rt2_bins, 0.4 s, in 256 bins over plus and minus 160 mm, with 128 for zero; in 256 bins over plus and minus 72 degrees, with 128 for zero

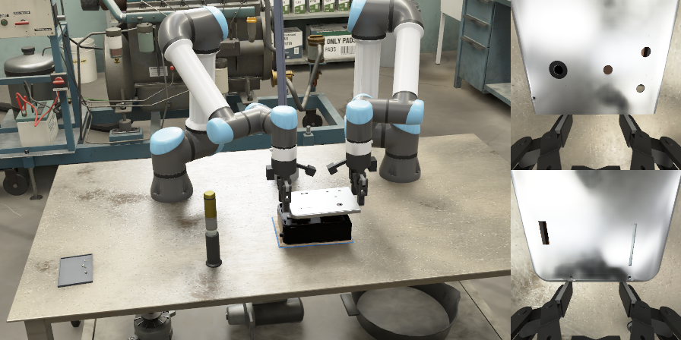R 413 -78 119, 1 -1 -100, 100 -3 1, 66. L 418 152 123, 0 3 -100, -100 2 0, 66. Camera 2127 -376 1045, -90 11 -43, 14 99 -3

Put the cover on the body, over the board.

0 123 114 113 128 128 128 58 124 115 112 128 128 128 58
